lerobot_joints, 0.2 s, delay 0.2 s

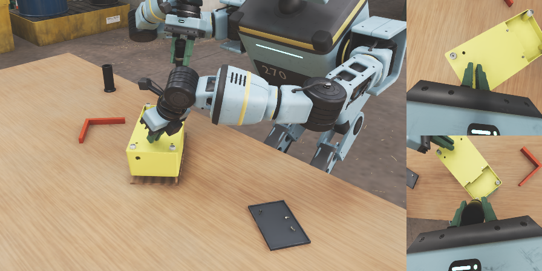R joints 121 38 -52 126 -89 114 -111, 437 -158 263, 34 10 -94, 25 -97 -1, 32. L joints 119 10 -77 62 -78 72 -41, 629 -50 133, 0 -55 -83, -100 0 0, 8. Torso joints 312. Base. Camera 1160 668 656, -61 -61 -51, -71 70 0
{"right_j1.pos": 121.2, "right_j2.pos": 38.4, "right_j3.pos": -51.8, "right_j4.pos": 126.0, "right_j5.pos": -89.0, "right_j6.pos": 113.9, "right_j7.pos": -111.5, "right_grip.pos": 30, "left_j1.pos": 118.7, "left_j2.pos": 10.1, "left_j3.pos": -77.1, "left_j4.pos": 62.0, "left_j5.pos": -78.0, "left_j6.pos": 72.3, "left_j7.pos": -41.1, "left_grip.pos": 7, "t1.pos": 312.4, "forward.pos": 0.0, "left.pos": 0.0, "turn_left.pos": 0.0}

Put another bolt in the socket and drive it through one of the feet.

{"right_j1.pos": 121.0, "right_j2.pos": 38.9, "right_j3.pos": -51.7, "right_j4.pos": 125.8, "right_j5.pos": -89.3, "right_j6.pos": 114.0, "right_j7.pos": -112.2, "right_grip.pos": 0, "left_j1.pos": 118.8, "left_j2.pos": 10.0, "left_j3.pos": -77.1, "left_j4.pos": 61.9, "left_j5.pos": -77.9, "left_j6.pos": 72.4, "left_j7.pos": -41.1, "left_grip.pos": 8, "t1.pos": 312.3, "forward.pos": 0.0, "left.pos": 0.0, "turn_left.pos": 0.0}
